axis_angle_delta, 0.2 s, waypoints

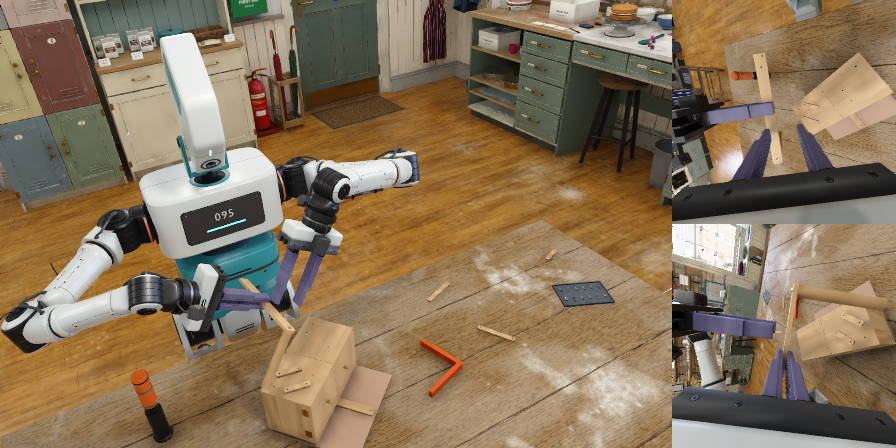R 410 -7 1109, -11 83 -54, 9 -53 -84, 6. L 448 40 1127, 10 -53 -84, -11 83 -54, 48. Base. Camera 1274 -194 1854, -77 34 -55, 45 89 -8

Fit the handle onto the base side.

right position: 0.0 0.0 0.0; rotation: -0.91 -0.24 -0.35 0.1; gripper: 0.0
left position: 0.0 -0.2 -0.4; rotation: 0.44 -0.67 -0.61 0.1; gripper: 4.4
base: 0.0 0.0 0.0
